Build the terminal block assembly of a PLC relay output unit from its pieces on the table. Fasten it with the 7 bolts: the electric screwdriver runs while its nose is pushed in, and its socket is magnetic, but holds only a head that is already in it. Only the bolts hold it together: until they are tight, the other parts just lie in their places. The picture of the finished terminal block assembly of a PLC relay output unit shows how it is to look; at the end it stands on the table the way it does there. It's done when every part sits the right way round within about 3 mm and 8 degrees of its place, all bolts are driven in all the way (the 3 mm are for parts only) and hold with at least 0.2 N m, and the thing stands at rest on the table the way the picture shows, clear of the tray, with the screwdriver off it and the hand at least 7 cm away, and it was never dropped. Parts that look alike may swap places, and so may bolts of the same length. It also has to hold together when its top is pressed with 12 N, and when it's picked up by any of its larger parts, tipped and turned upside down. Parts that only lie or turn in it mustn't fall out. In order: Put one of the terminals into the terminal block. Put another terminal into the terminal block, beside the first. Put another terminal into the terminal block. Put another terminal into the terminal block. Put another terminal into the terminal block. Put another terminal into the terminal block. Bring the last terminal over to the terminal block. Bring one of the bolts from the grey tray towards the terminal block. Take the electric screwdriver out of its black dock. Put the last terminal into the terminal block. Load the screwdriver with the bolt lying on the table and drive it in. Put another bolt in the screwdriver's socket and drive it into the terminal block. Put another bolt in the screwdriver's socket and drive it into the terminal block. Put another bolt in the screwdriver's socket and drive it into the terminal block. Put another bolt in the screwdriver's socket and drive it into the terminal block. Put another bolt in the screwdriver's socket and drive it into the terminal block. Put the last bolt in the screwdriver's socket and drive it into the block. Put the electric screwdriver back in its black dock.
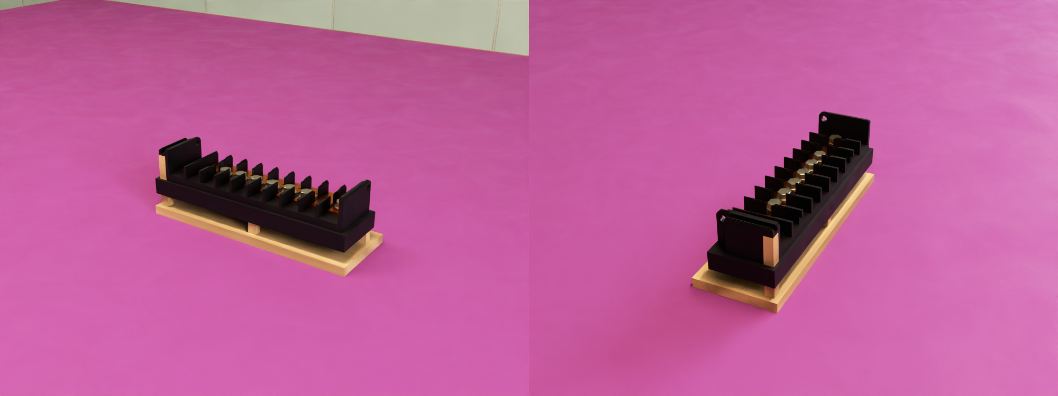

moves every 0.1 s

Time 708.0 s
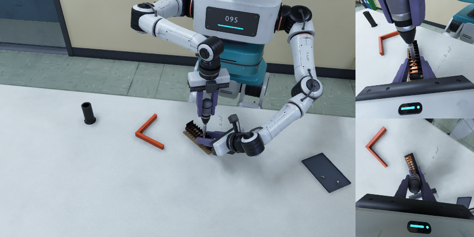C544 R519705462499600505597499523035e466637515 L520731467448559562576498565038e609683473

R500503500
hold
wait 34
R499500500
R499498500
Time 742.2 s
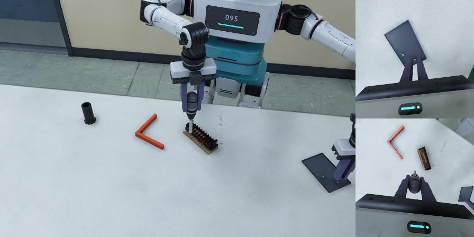C544 R505684446499600505597500523035e475629514 L636733421499600498600501510013e662661487

L500510503500499500500
L500509501
L500508500
L500507500
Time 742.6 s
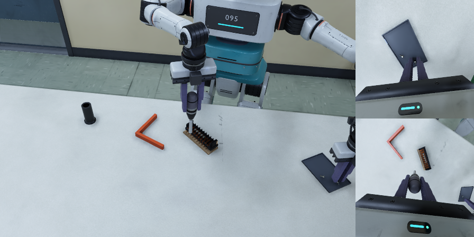C544 R505684446499600505597500523035e475629514 L636737421499600498599501511013e662663487

L500505501
L500503500
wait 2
L500500500500500500487
hold
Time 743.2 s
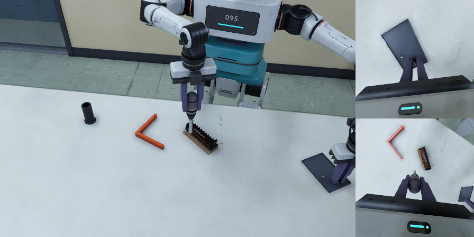C544 R505684446499600505597500523035e475629514 L636738421499600498599501511013e662663487

hold
hold
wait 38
L500499500
L500497500
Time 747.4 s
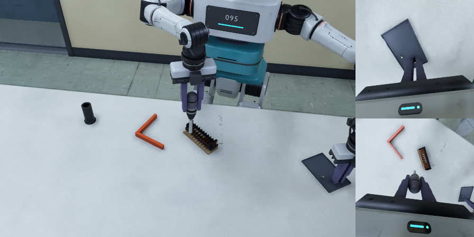C544 R505684446499600505597500523035e475629514 L636738421499600498599501511008e662663487

L500493501
L500490504
L499490506
L497493507
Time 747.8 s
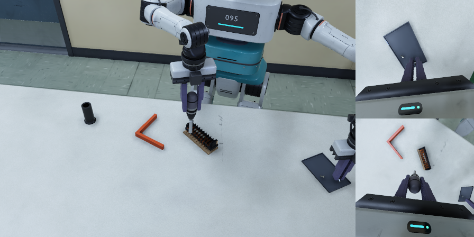C544 R505684446499600505597500523035e475629514 L636734423499600498599501511008e664662488

L497498506
L498504505
L499509503
L500510502
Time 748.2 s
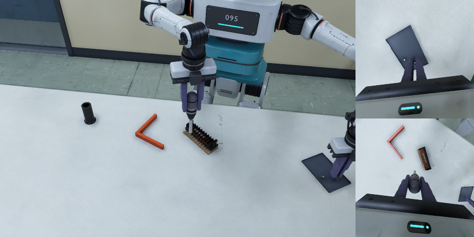C544 R505684446499600505597500523035e475629514 L635735425499600498599501511008e665662489

L500507501
L500504500
L500502499500500500515
L500501499500500500506
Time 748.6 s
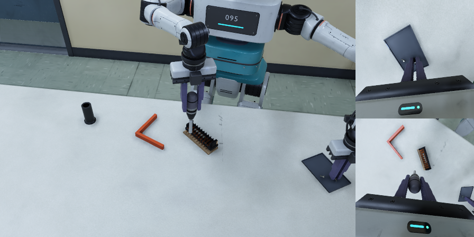C544 R505684446499600505597500523035e475629514 L635738425499600498599501511008e665663489

hold
hold
hold
hold
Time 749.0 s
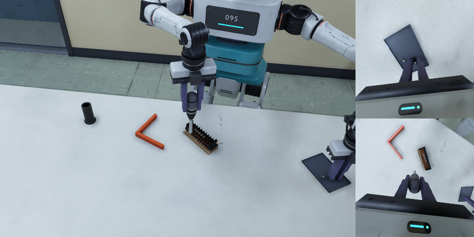C544 R505684446499600505597500523035e475629514 L635738425499600498599501511014e664663489

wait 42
L500499501
L500497501
L500494500499500500500
L499492498497500500495
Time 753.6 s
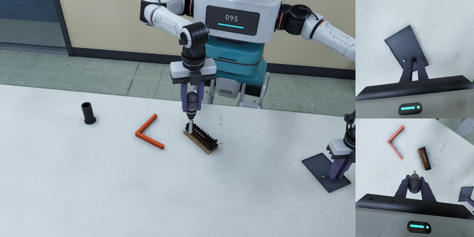C544 R505684446499600505597500523035e475629514 L635737425499600498599501511014e665663489

L500489496494500499500
L500486493491500499500
L501486492488500499505
L500488492487500499500
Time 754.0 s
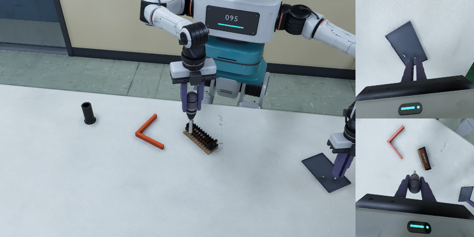C544 R505684446499600506597500523035e475629514 L635731422501599484599501511009e669661493

L500490494489500499500
L501492495493500500500
L501496497496500500500
L500499499
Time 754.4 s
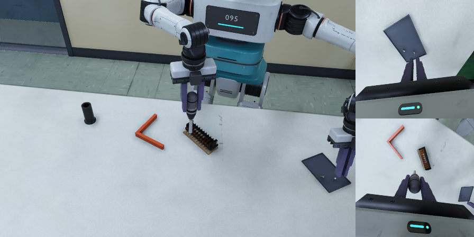C544 R505684446499600505597500523035e475629514 L635728420502596472599501510009e672660497

hold
hold
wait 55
L500503500
L500506499
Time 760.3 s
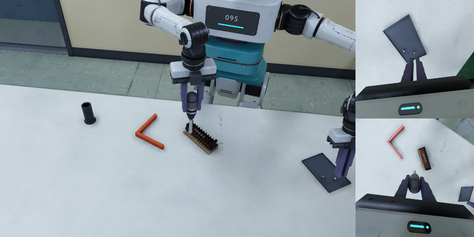C544 R505684446499600505597500523035e475629514 L635729420502596472599501510009e672660497

L500509499
L501511500500499500500
L501513500
L501513499
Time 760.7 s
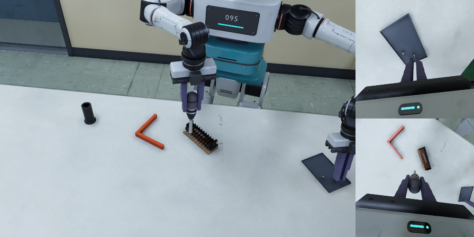C544 R505684446499600505597500523035e475629514 L635735419502596473599501511009e672661497

L500510499
L501509499
L501508498
L500506498
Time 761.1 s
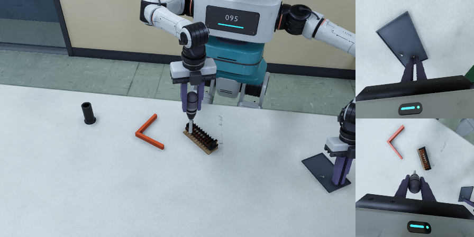C544 R505684446499600505597500523035e475629514 L635739419502596473599501511009e671662496

L499503499
L499501499
hold
hold
L500500500500500500491
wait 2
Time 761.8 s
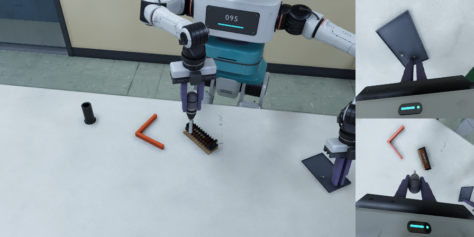C544 R505684446499600505597500523035e475629514 L635739418502596473599501511009e671662496

hold
hold
hold
hold
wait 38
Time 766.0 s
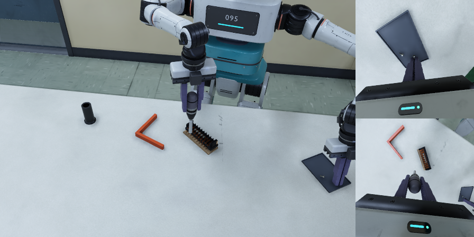C544 R505684446499600505597500523035e475629514 L635739418502596473599501511003e671662496

R500500500 L500498500
R501502499 L501495501
R501506499 L500489502
R501509500 L499482504500500501500
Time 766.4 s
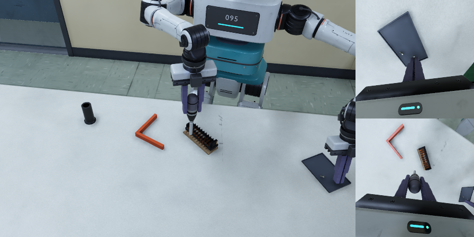C544 R506687446499600505597500523035e475630513 L635736419502596472599501511003e671662496

R500510500 L492478505502498503500
R500509500 L481478506504497505500
R501507500 L469484508507495507500e491495488
R500506500 L459492510509493509500
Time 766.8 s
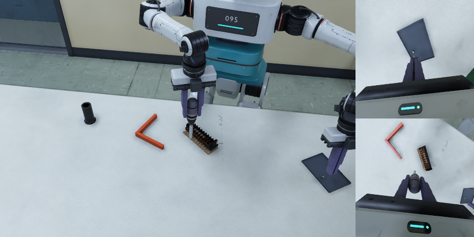C544 R506691446499600506597500523035e474633513 L625727422495598479598509518003e670660494

R500503500 L453496510511491511500
R500501500 L449499511512490513500
L448501511513490513500
R500500501 L448501511513491512500
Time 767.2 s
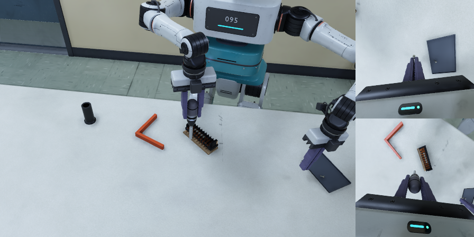C544 R506692446499600505597500523035e474634513 L604726427480598494592520533003e661661486

L447500512514491511500
L448498512514491511500
L447497513514491511500
L446497516515491510500
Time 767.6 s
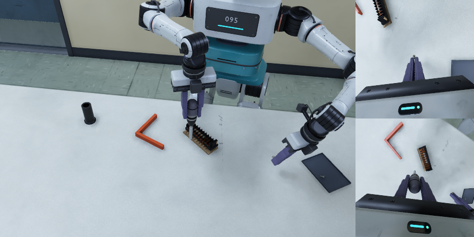C544 R506692446499600505597500523035e473634513 L577725433462592514581526553003e650665479

L444498516516491510500
L444500513516491510500
L445500510516491509500
L446498510516492508500
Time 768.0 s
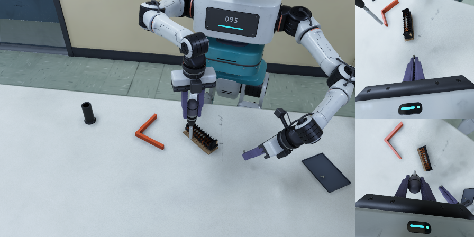C544 R506692446499600505597500523035e473634513 L552723438447580530569520569003e636671473

R500499500 L447497510516493508500
L449498509517493508500e461509495
L450498509517493507500
L450497509516494506500
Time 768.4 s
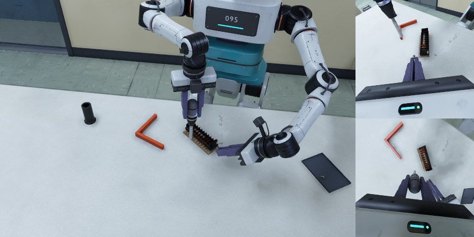C544 R506692446499600505597500523035e473633513 L529721442436563543560507579003e618675471

L453498510514495505500
L459500511511496504500
L467501512507497503500
L474501512504499502500
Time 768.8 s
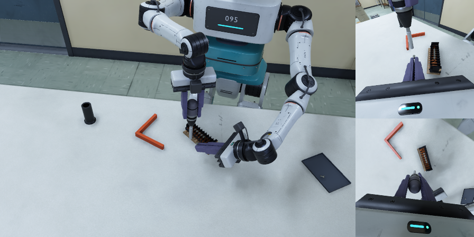C544 R506692446499600505597500523035e473633513 L512721446430552549556498583003e602678472

L482500510
L489500508
L495500504
L499500501500499500500
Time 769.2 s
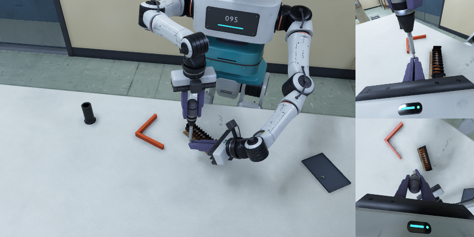C544 R506692446499600505597500523035e473633513 L507721449430552549556498583003e600679473

hold
hold
hold
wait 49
R500501500
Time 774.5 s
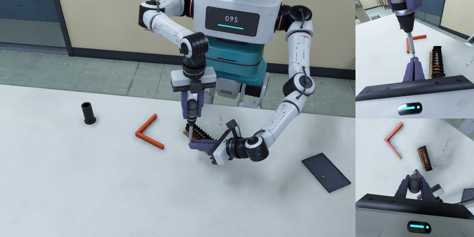C544 R506692446499600505597500523035e473633513 L507721449430552549556498583003e600679473

R500503500
R500504501 L500499500
R501504501
R501504500
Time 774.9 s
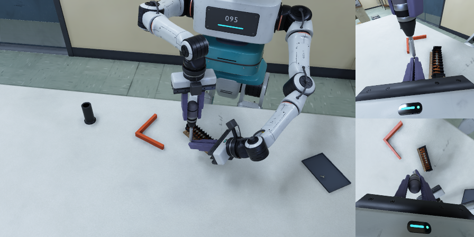C544 R506694446499600506597500523035e473634513 L507721449430552549556498583003e600679473

R500503500
R500502500500493500500
R500502500500485500500
R499502500500477500500
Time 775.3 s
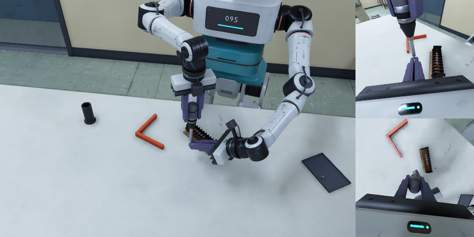C544 R506695446498600505594500534035e472635513 L507721449430552549556498583003e600679473

R499502500500472499500
R500501500500470499500
R500500500500469500500
R500500500500469500500
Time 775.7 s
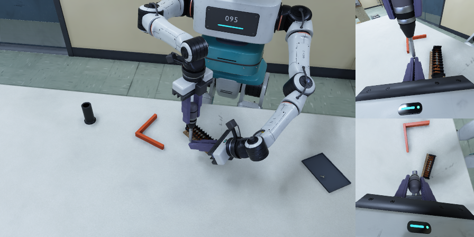C544 R507695446496600504570500572035e472636513 L507721449430552549556498583003e600679473

R500500500500470499500
R500501500500470499500
R501501500500469500500
R501500500500469500500
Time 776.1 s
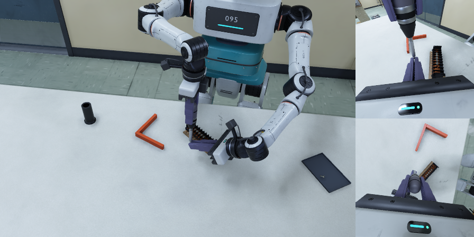C544 R508695445494600502524500597035e472637513 L507721449430552549556498583003e600679473

R500500500500469499500
R499500500500470499500
R500501500500470499500
R501501501500469500500
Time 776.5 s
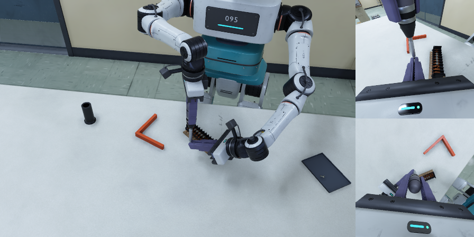C544 R508695446495600499477500597035e472637513 L507721449430552549556498583003e600679473

R501501501500469500500
R500501500501469499500
R501501500501469499500
R501501500500470500500
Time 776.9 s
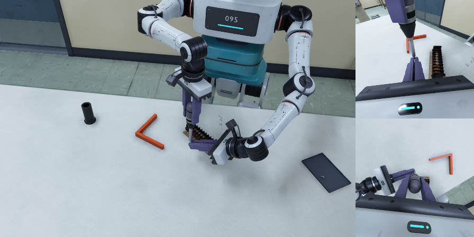C544 R509695447496600497435500576035e472638512 L507721449430552549556498583003e600679473

R501500500500470500500
R500500500500473499500
R501500500500479499500
hold
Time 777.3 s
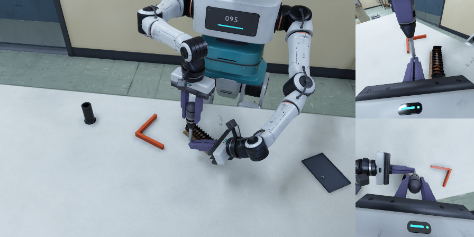C544 R509695447497600495412500548035e472638512 L507721449430552549556498583002e600679473

R501500500500501500500
R501500500500509500500
R501500500500513499500
R500500500500509499500
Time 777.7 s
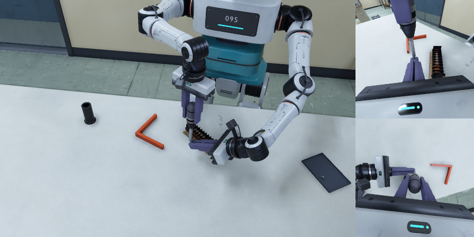C544 R509695447496600496419499559035e472638512 L507721449430552549556498583003e600679473

R500500500500504499500
hold
hold
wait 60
R501500500500497499500
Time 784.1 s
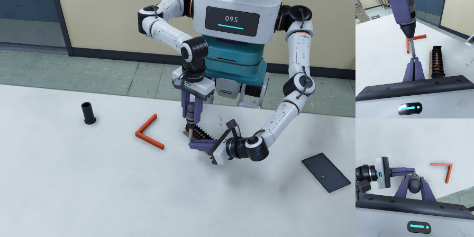C544 R509695447496600496420499560035e472638512 L507721449430552549556498583003e600679473

R500500500500494499500
R500500501500492500500
R500501501500493500500
hold
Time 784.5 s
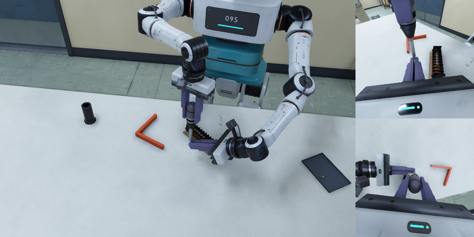C544 R509695447496600495414499552035e472638512 L507721449430552549556498583003e600679473

R500501500500501499500
R500501500500505499500
R500501500500508500500
R501501500500509500500
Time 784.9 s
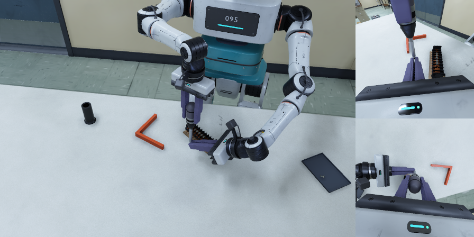C544 R509696447497600496418500557035e472638512 L507721449430552549556498583003e600679473

R501500500500508500500
hold
hold
R500501500500497499500
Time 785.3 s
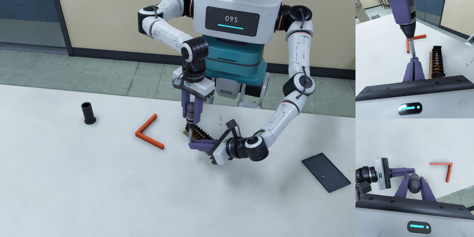C544 R509695447496600496422499563035e472638512 L507721449430552549556498583003e600679473

R500501500500493499500
R501501500500494499500
R501500500500496500500
R501500500500499500500
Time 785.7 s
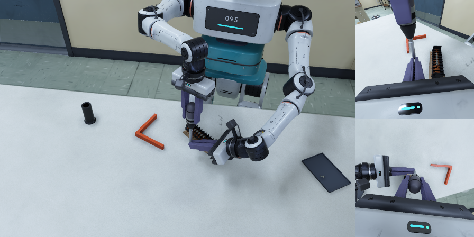C544 R509696447496600496417499556035e472638512 L507721449430552549556498583003e600679472

R500500501500501499500
hold
R500500500500501499500
hold
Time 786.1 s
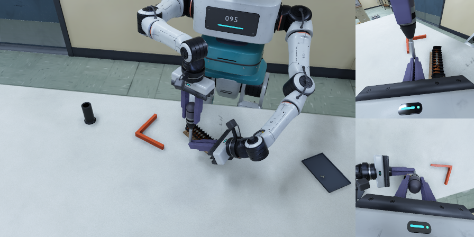C544 R509696447497600496418500557035e472638512 L507721449430552549556498583003e600679473

R501500500
hold
hold
hold
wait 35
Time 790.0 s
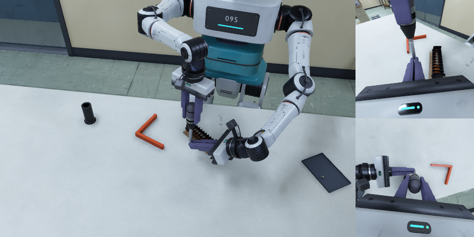C544 R509696447497600496418500557035e472638512 L507721449430552549556498583003e600679473

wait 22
R501500500500498500500
R501501500500495500500
R501501500500492499500
R501500500500490499500
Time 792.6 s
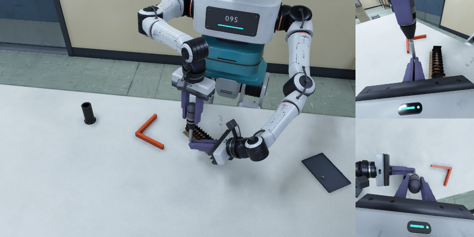C544 R509696447497600495414499551035e472639512 L507721449430552549556498583003e600679473

R501500500500493499500
hold
R501500499500505499500
R501500500500510499500
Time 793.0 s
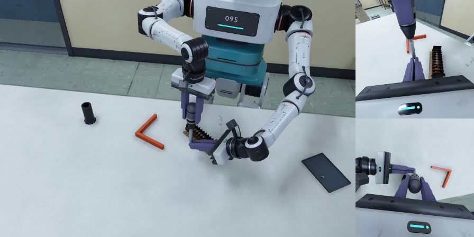C544 R509696447497600495413499549035e472639512 L507721449430552549556498583003e600679473

R501500500500513500500
R501500500500514500500
R501500500500511499500
R501500501500504499500
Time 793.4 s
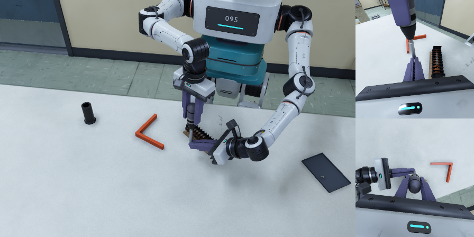C544 R509696447496600496423499564035e473639512 L507721449430552549556498583002e600679473

R500500501500497499500
R501500501500491499500
R501500500500488499500
R501500500500488499500
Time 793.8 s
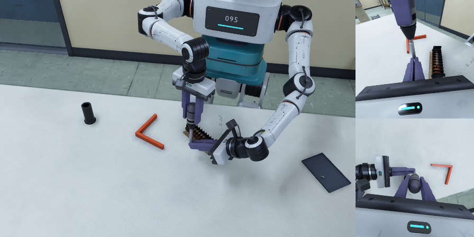C544 R509696447496600495417499555035e472639512 L507721449430552549556498583003e601679472

R501500500501491499500
hold
R500500501500501499500
R500500501500505499500
